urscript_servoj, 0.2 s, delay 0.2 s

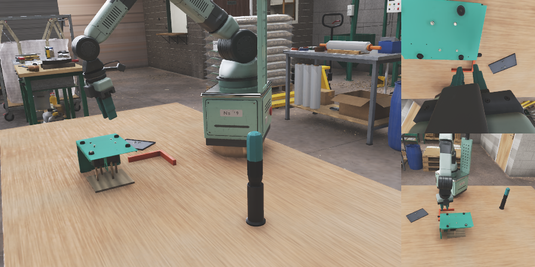R joints -41 43 1 94 -6 56 -14, 367 277 197, -12 -20 -97, 86 -50 0, 24. Camera -294 1335 479, 30 -91 -29, -95 -30 -5
servoj([-0.7094, 0.7471, 0.0255, 1.6332, -0.1009, 0.9810, -0.2486])
rq_move(189)

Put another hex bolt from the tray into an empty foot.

servoj([-0.5870, 0.7349, -0.0336, 1.7104, -0.1287, 1.0383, -0.3031])
rq_move(181)
